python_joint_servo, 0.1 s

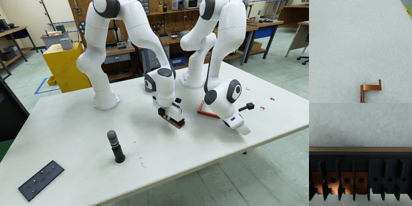R joints 69 26 -22 137 33 21 86, 414 -25 807, -1 3 -100, 92 39 0, 0. L joints 8 36 6 121 -69 53 -31, 590 325 786, 14 69 -71, 98 -21 -1, 13. Camera 993 -254 1360, -78 21 -59, 31 95 -7
right.servo_j([1.208, 0.445, -0.380, 2.397, 0.571, 0.360, 1.497])
right.gripper.move(0.000)
left.servo_j([0.145, 0.620, 0.104, 2.107, -1.207, 0.932, -0.538])
left.gripper.move(0.013)

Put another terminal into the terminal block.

left.servo_j([0.141, 0.635, 0.093, 2.099, -1.230, 0.914, -0.521])
